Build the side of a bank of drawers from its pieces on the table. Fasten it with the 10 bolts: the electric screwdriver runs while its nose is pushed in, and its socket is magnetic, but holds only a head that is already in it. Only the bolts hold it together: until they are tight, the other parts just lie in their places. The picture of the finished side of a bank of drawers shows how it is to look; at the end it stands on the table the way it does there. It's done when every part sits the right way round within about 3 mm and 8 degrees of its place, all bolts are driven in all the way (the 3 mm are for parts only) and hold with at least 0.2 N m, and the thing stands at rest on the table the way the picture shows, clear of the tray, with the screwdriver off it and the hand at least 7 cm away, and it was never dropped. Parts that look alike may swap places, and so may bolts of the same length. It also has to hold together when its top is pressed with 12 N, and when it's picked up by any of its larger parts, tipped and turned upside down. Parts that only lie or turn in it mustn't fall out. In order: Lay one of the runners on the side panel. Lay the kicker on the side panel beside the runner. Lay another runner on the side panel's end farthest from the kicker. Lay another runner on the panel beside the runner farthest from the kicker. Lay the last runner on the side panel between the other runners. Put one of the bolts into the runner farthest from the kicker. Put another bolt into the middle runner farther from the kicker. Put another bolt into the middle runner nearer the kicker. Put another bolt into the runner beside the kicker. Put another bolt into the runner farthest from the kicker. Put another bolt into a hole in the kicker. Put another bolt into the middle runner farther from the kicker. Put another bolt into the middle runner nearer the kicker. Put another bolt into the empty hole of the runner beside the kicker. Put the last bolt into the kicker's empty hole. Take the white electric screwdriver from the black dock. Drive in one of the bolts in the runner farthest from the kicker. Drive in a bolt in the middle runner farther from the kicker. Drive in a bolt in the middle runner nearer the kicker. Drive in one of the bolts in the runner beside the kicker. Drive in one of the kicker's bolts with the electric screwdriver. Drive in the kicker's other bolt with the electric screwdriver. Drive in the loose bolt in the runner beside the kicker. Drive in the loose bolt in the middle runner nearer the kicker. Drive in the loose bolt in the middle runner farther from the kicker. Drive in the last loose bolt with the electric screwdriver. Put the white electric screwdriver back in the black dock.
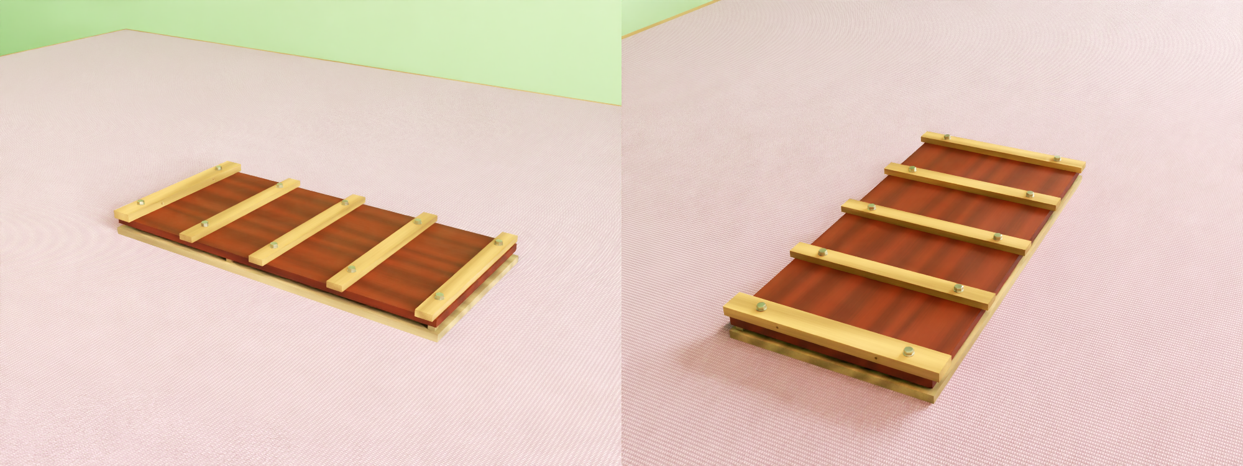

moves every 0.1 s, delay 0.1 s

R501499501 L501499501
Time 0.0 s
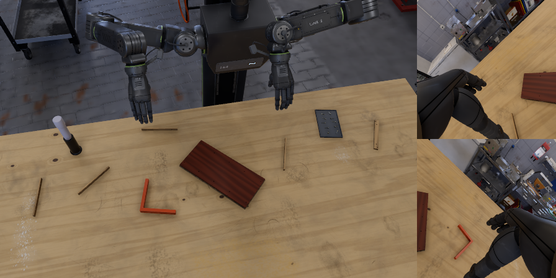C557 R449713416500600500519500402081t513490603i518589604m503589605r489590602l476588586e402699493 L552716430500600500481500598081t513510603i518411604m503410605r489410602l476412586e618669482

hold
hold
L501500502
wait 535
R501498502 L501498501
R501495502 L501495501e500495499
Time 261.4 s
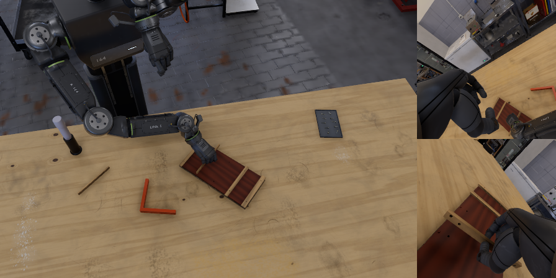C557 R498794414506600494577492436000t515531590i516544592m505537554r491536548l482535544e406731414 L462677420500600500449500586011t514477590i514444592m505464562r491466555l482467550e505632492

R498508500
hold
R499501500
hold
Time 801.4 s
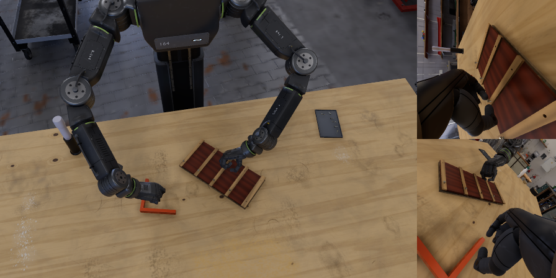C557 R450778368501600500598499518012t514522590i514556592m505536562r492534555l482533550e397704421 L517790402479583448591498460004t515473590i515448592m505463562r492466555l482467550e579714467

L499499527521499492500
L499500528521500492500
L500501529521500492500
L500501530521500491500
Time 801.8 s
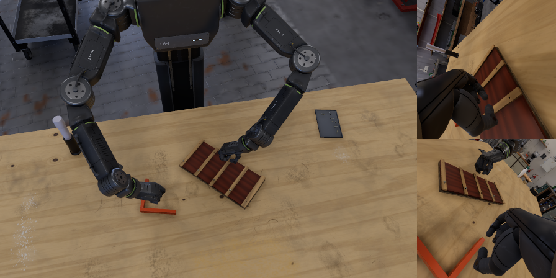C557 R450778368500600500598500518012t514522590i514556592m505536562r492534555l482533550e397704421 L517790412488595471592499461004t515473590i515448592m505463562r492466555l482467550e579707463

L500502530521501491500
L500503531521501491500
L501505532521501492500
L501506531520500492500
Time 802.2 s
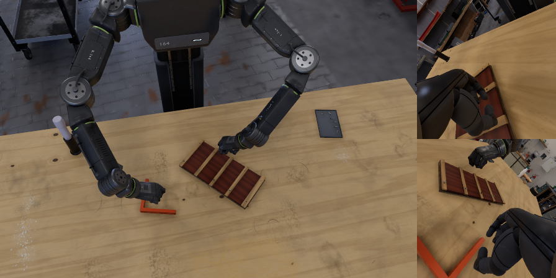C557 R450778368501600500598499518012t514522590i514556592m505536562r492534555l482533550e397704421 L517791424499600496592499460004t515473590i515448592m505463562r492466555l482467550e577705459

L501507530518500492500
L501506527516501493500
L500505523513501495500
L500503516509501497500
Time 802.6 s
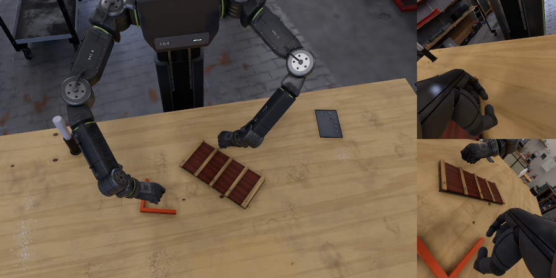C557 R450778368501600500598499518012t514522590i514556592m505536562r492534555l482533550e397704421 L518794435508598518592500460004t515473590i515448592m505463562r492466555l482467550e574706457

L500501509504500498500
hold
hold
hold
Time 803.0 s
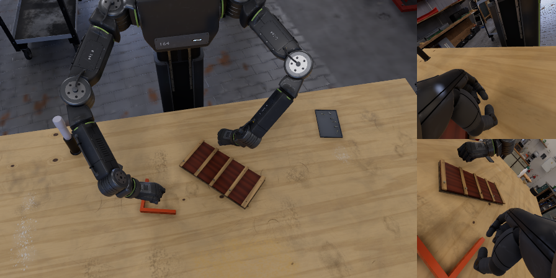C557 R449778368501600500598499518012t514522590i514556592m505536562r492534555l482533550e397704421 L518795439511596526591500460004t515473590i515448592m505463562r492466555l482467550e573706456

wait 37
B500503501
B501512506
B502526514
B503540522
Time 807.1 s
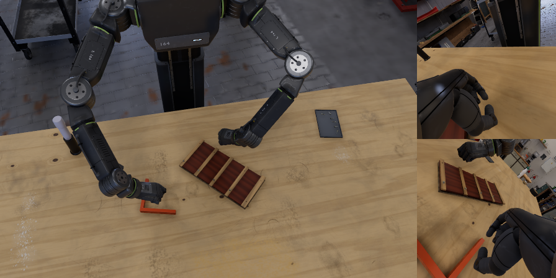C557 R451778368501600500598499519012t514522590i514556592m505536562r492534555l482533550e399704421 L520794439512596526592500460004t515473590i515448592m505463562r492466555l482467550e576706457

B504550527
B504556530
B504558531
B503556530
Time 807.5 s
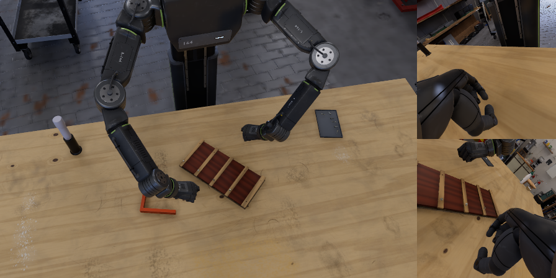C557 R484778369500600500597500526012t514522590i514556592m505536562r492534555l482533550e427704418 L547795446509596527595500467004t515473590i515448592m505463562r492466555l482467550e600706468

B503550526
B503540521
B502526514
B501512507
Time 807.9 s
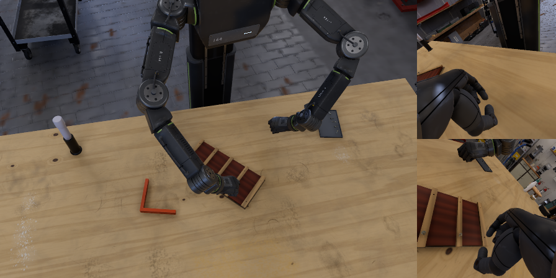C557 R517778374500600500594500534012t514522590i514556592m505536562r492534555l482533550e455704418 L573795455507596527597500475004t515473590i515448592m505463562r492466555l482467550e624706481

B502509505
B505518510
L501500501 B509533518
B512545526
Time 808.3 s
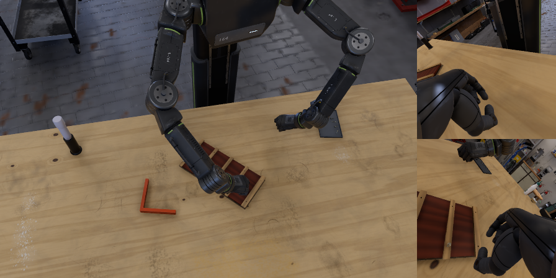C557 R524778375501600500593499536012t514522590i514556592m505536562r492534555l482533550e465704418 L579794457507596527597499477004t515473590i515448592m505463562r492466555l482467550e632706485

B513554530
B514558532
B514557531
B513551528
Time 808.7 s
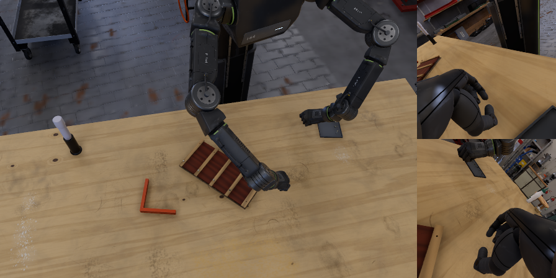C557 R562778379500600500590500544012t514522590i514556592m505536562r492534555l482533550e496704417 L609795466504596528599500486004t515473590i515448592m505463562r492466555l482467550e657706498

B511541523
B508529517
B504515509
hold
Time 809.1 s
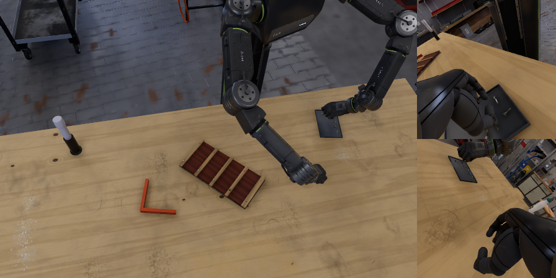C557 R591778385500600500587500550012t514522590i514556592m505536562r492534555l482533550e522704418 L632795475502596528600500493004t515473590i515448592m505463562r492466555l482467550e677706510

hold
hold
hold
hold
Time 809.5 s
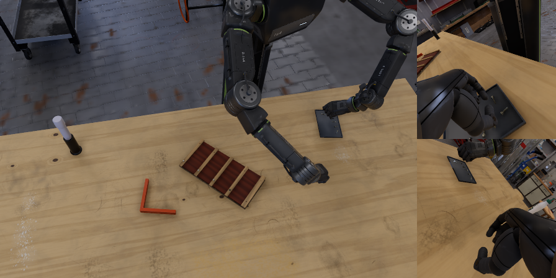C557 R591778385501600500586499550012t514522590i514556592m505536562r492534555l482533550e524704418 L631794475502596528600500493004t515473590i515448592m505463562r492466555l482467550e678706510

hold
hold
hold
hold
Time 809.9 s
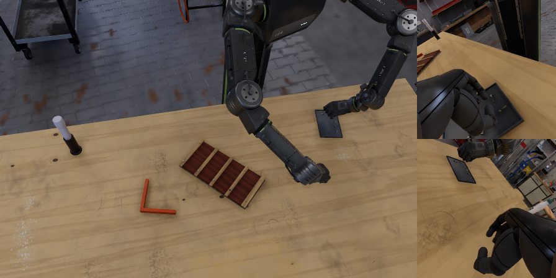C557 R592778386500600500586500550012t514522590i514556592m505536562r492534555l482533550e524704418 L632795476502596528600500493004t515473590i515448592m505463562r492466555l482467550e678706511

hold
hold
hold
hold
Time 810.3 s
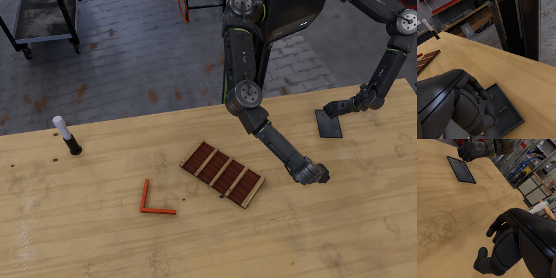C557 R592778386500600500586499550012t514522590i514556592m505536562r492534555l482533550e524704418 L632795476502596528600500493004t515473590i515448592m505463562r492466555l482467550e678706511

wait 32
L500501502
L502504505
L504509508
L505513510
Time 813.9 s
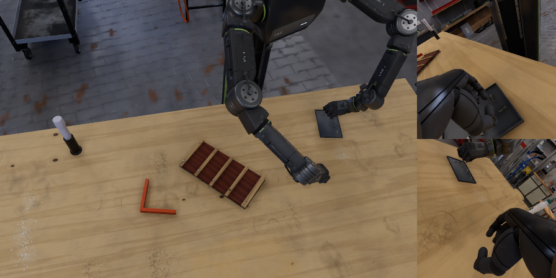C557 R592778386500600500586499550012t514522590i514556592m505536562r492534555l482533550e524704418 L632795476502596528600500493004t515473590i515448592m505463562r492466555l482467550e678707511

L505515510
L505515508
L503513506
L501511504
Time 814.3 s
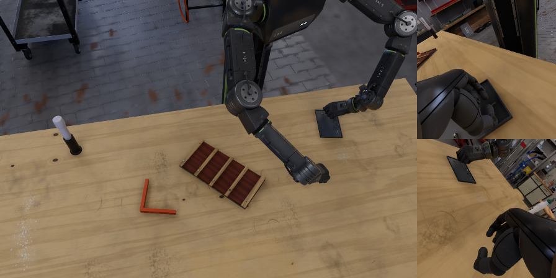C557 R592778386500600500586499550012t514522590i514556592m505536562r492534555l482533550e524704418 L634800479502596528600500493004t515473590i515448592m505463562r492466555l482467550e678709512

L500508501
L499505500
L499503500
hold
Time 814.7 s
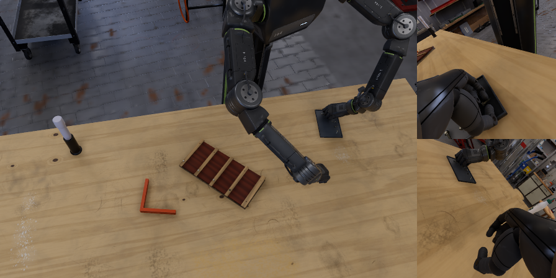C557 R592778386500600500586499550012t514522590i514556592m505536562r492534555l482533550e524704418 L635804480502596528600500493004t515472590i515449592m505463562r492466555l482467550e677711512

hold
Lt499498500i500502500
Lt499496500i500504500
hold
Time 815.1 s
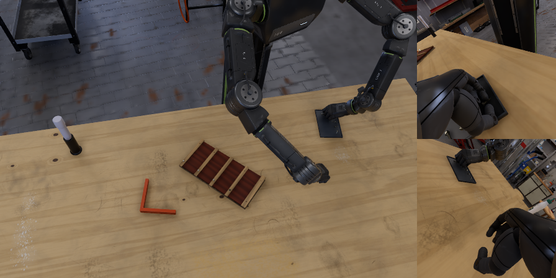C557 R592778386500600500586499550012t514522590i514556592m505536562r492534555l482533550e524704418 L635804479502596528600500493003t515472590i515450591m505463562r492466555l482467550e677712512

Lt499497501i500504501
Lt499497501i500504501
Li501504500
Lt500497500i501504500
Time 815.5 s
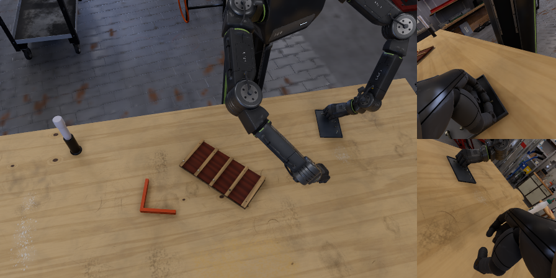C557 R592778386501600500586499550012t514522590i514556592m505536562r492534555l482533550e524704418 L635804479502596528600500493000t515468590i516455592m505463562r492466555l482467550e677712512

Lt500499500i500501500
Lt500499499i500502499r500500499
Lm500500498r500500497l501500498
Lt500498499i500503499m500500497
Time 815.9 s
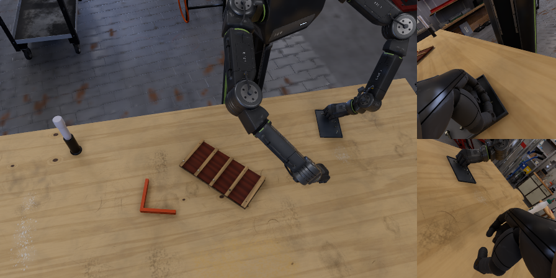C557 R592778386500600500586499550012t514522590i514556592m505536562r492534555l482533550e524704418 L635804479502596528600500493000t515468590i516456591m505463562r492466555l482467550e677712512

hold
Lm500500497r500500498l500500498
hold
Lm500500498r500499498
Ll500499499
hold
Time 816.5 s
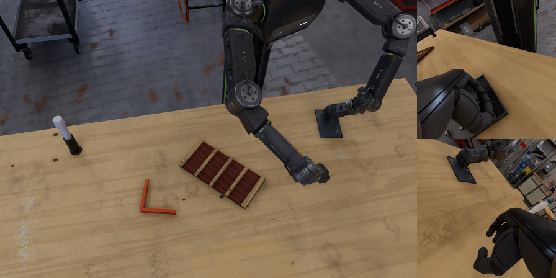C557 R592778386501600500586499550012t514522590i514556592m505536562r492534555l482533550e524704418 L635804479502596528600500493000t515468590i516457591m505463557r492465550l482466546e677712512

L500500502
L500498501
L500495501
L501491501
L500487502t500497499
L500484502
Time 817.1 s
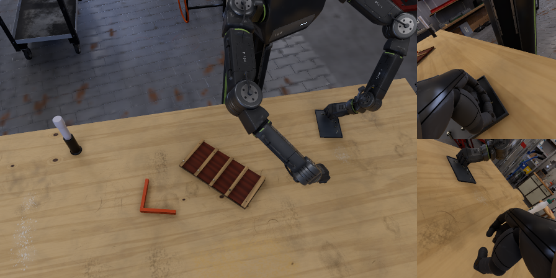C557 R592778386500600500586499550012t514522590i514556592m505536562r492534555l482533550e524704418 L635802479502596528600500493000t515468590i516457592m505463557r492465550l482466546e677711512

L499484501
L499486501t501497499i501503498
L499491500
hold
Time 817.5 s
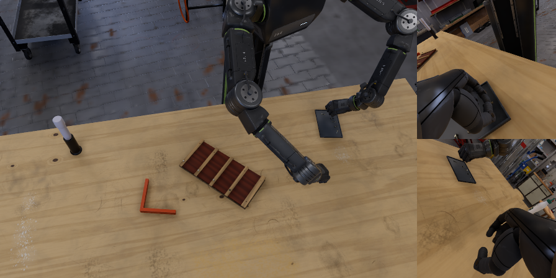C557 R592778386500600500586499550012t514522590i514556592m505536562r492534555l482533550e524704418 L635797480502596528600500493000t515467590i516457592m505463557r492465550l482466546e679707514

hold
L500499501
hold
hold
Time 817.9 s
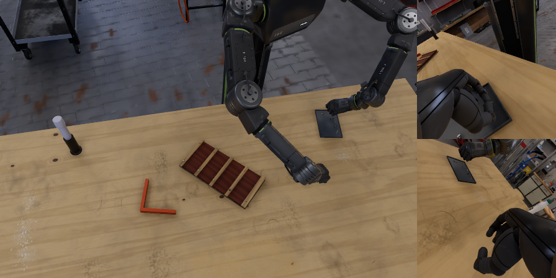C557 R592778386500600500586499550012t514522590i514556592m505536562r492534555l482533550e524704418 L635796479502596528600500493000t515467590i517457592m505463557r492465550l482466546e680707514

hold
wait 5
Lt500496498
hold
hold
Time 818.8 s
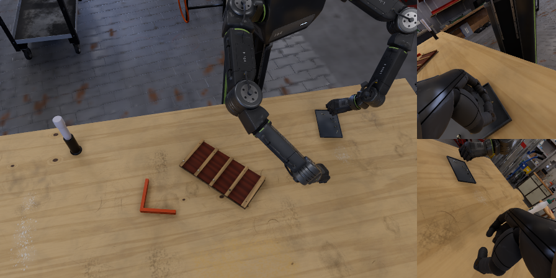C557 R592778386500600500586499550012t514522590i514556592m505536562r492534555l482533550e524704418 L635796480502596528600500493000t515467590i517457592m505463557r492465550l482466546e680707514

hold
hold
Lt501497498
hold
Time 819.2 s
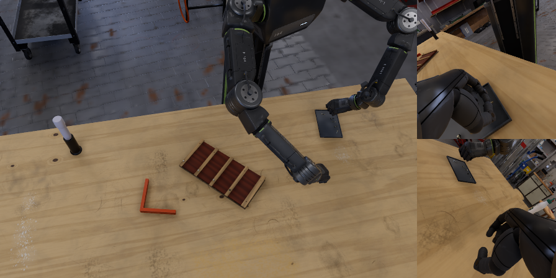C557 R592778386500600500586499550012t514522590i514556592m505536562r492534555l482533550e524704418 L635796480502596528600500493000t515467590i517457592m505463557r492465550l482466546e680707514

hold
hold
hold
hold
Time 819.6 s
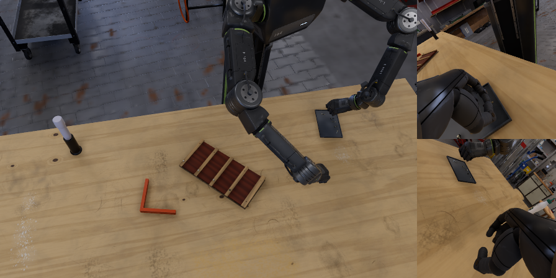C557 R592778386500600500586499550012t514522590i514556592m505536562r492534555l482533550e524704418 L635796480502596528600500493000t515467590i517457592m505463557r492465550l482466546e680707514

Li500502499
hold
hold
hold
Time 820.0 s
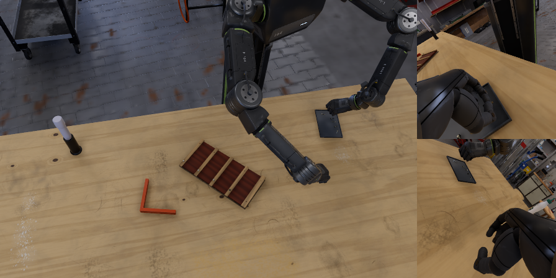C557 R592778386500600500586499550012t514522590i514556592m505536562r492534555l482533550e524704418 L635796480502596528600500493000t515467590i516457592m505463557r492465550l482466546e680707514

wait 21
R497500505500499500500 L499497501499500500500t500497499
R494501510500498500500 L498494500
R489503516500497500500 L496491499497501501500t500498499i500501499m500500501r500500501
R485505521500496500500 L493490498495502501500l500500501
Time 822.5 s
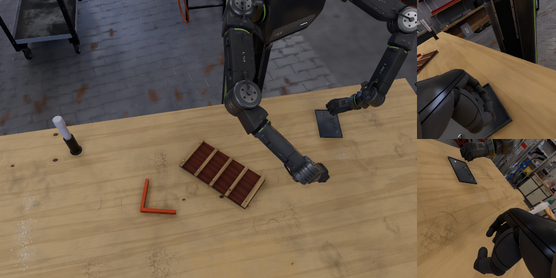C557 R591778387500600500586500551012t514522590i514556592m505536562r492534555l482533550e523704418 L635795479502596527600500493000t515467590i516457592m505463557r492465550l482466546e680706514

R481507525500494500500 L489491496492502502500
R480508527500494500500 L486493495490503503500m500500501
R480507527500494500500 L483495493489504504500
R481506526500494500500e481498502 L481497493488505505500r500501501
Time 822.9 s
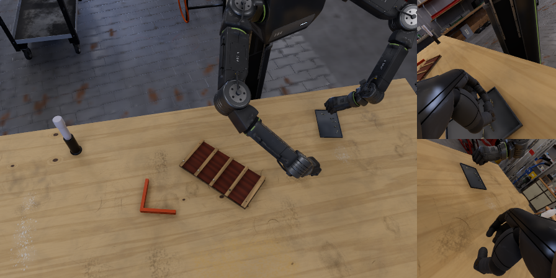C557 R585781395500600500583500556012t514522590i514556592m505536562r492534555l482533550e514704418 L631792478501598519600501490000t515467590i516457592m505463558r492465551l482466547e681704515

R484505522501495500500 L481498492487505505500m500500501l500501501
R489503517501496500500 L482499492487504504500
R493502510 L482499492487504504500
L482498492487504504500
